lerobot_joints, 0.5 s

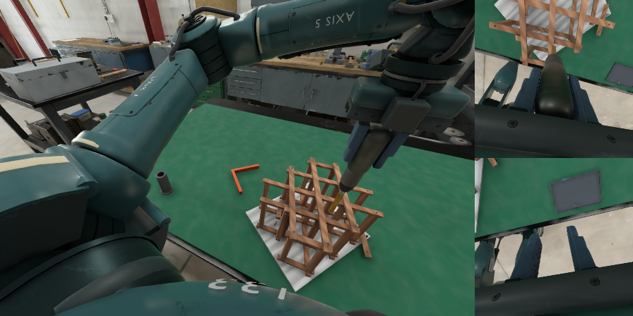R joints 126 63 -118 115 -74 87 37, 399 -290 272, 0 1 -100, 17 -98 -1, 34. L joints 110 17 -83 91 -70 102 93, 414 17 373, 0 0 -100, 26 -97 0, 34. Torso joints 389. Base. Head 37 40. Camera 97 51 566, 61 46 -65, 60 -80 0
{"right_j1.pos": 126.0, "right_j2.pos": 63.5, "right_j3.pos": -118.4, "right_j4.pos": 115.0, "right_j5.pos": -74.3, "right_j6.pos": 87.2, "right_j7.pos": 37.2, "right_grip.pos": 31, "left_j1.pos": 110.4, "left_j2.pos": 16.7, "left_j3.pos": -82.9, "left_j4.pos": 91.1, "left_j5.pos": -69.8, "left_j6.pos": 102.1, "left_j7.pos": 93.0, "left_grip.pos": 31, "t1.pos": 389.3, "forward.pos": 0.0, "left.pos": 0.0, "turn_left.pos": 0.0, "pan.pos": 37.1, "tilt.pos": 40.3}

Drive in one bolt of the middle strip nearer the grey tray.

{"right_j1.pos": 126.1, "right_j2.pos": 63.3, "right_j3.pos": -118.4, "right_j4.pos": 115.2, "right_j5.pos": -74.3, "right_j6.pos": 87.3, "right_j7.pos": 37.5, "right_grip.pos": 31, "left_j1.pos": 110.5, "left_j2.pos": 17.0, "left_j3.pos": -82.8, "left_j4.pos": 91.5, "left_j5.pos": -69.7, "left_j6.pos": 102.1, "left_j7.pos": 93.1, "left_grip.pos": 0, "t1.pos": 389.4, "forward.pos": 17.9, "left.pos": -34.9, "turn_left.pos": -4.2, "pan.pos": 37.1, "tilt.pos": 40.3}
